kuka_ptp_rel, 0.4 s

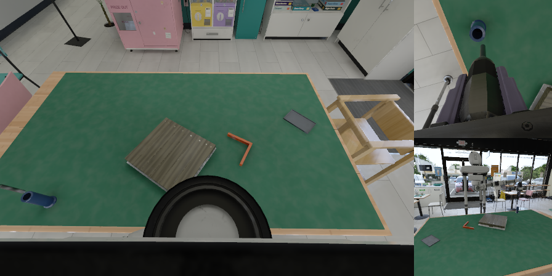R joints -110 98 85 62 85 99 -39, 371 629 291, 0 -1 -100, 100 -7 0, 34. Torso joints 686. Base. Camera 239 1 703, 53 0 -85, 1 -100 0

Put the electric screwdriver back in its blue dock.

PTP_REL {A1 1.89, A2 -1.19, A3 1.22, A4 -5.21, A5 1.02, A6 -1.30, A7 0.62}
GRIP(23.9)
